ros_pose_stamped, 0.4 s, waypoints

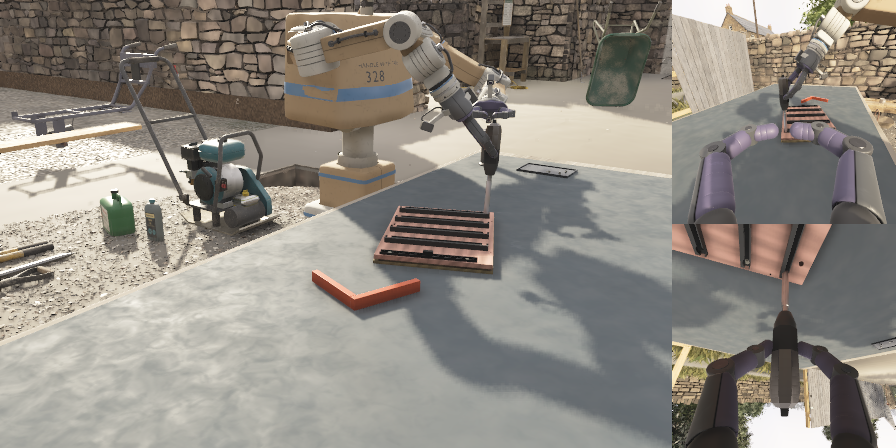R 581 -344 927, 50 37 -78, -60 80 0, 22, tips 0 -19 145, 0 20 145. L 479 -111 959, 41 -91 -1, -91 -41 0, 11, tips 0 14 129, 0 -13 130. Base. Camera 1080 -1542 1196, -57 75 -33, 80 60 0
right_pose: {position: {x: 0.5807, y: -0.3436, z: 0.9268}, orientation: {x: -0.299, y: 0.895, z: 0.105, w: 0.314}}
right_gripper: {position: 0.0225}
right_thumb: {thumb_x: 0.0000, thumb_y: -0.0186, thumb_z: 0.1453}
right_index: {index_x: 0.0000, index_y: 0.0204, index_z: 0.1452}
left_pose: {position: {x: 0.4785, y: -0.1113, z: 0.9588}, orientation: {x: 0.597, y: -0.385, z: 0.593, w: 0.380}}
left_gripper: {position: 0.0113}
left_thumb: {thumb_x: 0.0000, thumb_y: 0.0145, thumb_z: 0.1295}
left_index: {index_x: 0.0000, index_y: -0.0135, index_z: 0.1303}
base: {forward: 0.0000, left: 0.0000, turn_left: 0.000}

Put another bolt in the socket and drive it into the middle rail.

right_pose: {position: {x: 0.5805, y: -0.3442, z: 0.9333}, orientation: {x: -0.294, y: 0.897, z: 0.104, w: 0.313}}
right_gripper: {position: 0.0077}
right_thumb: {thumb_x: 0.0000, thumb_y: 0.0143, thumb_z: 0.1269}
right_index: {index_x: 0.0000, index_y: -0.0237, index_z: 0.1184}
left_pose: {position: {x: 0.4784, y: -0.1107, z: 0.9591}, orientation: {x: 0.598, y: -0.382, z: 0.595, w: 0.378}}
left_gripper: {position: 0.0115}
left_thumb: {thumb_x: 0.0000, thumb_y: 0.0150, thumb_z: 0.1295}
left_index: {index_x: 0.0000, index_y: -0.0136, index_z: 0.1303}
